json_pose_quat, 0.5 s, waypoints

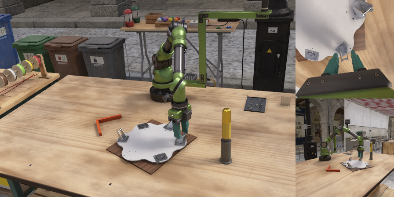R 429 235 67, 0 0 -100, -93 36 0, 40. Camera 1437 589 783, -80 -39 -45, -39 92 -10
{"arm": {"position": [0.429, 0.235, 0.067], "rotation": [0.002, 0.564, -0.826, 0.000], "gripper": 0.040}}

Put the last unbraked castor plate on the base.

{"arm": {"position": [0.375, 0.286, 0.101], "rotation": [0.001, 0.481, -0.877, -0.001], "gripper": 0.061}}
